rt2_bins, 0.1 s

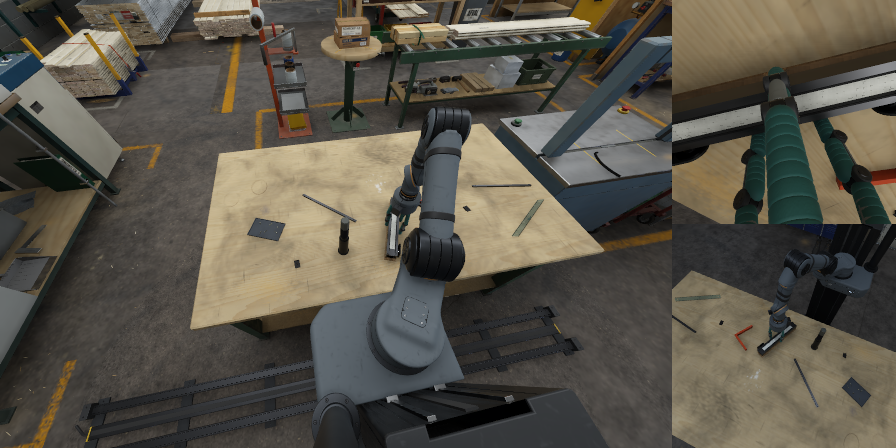R 509 -207 45, 0 0 -100, 99 15 0, 63. Base. Camera 11 156 867, 55 -10 -83, -18 -98 0

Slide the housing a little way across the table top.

0 128 128 128 128 128 128 96 128 128 128
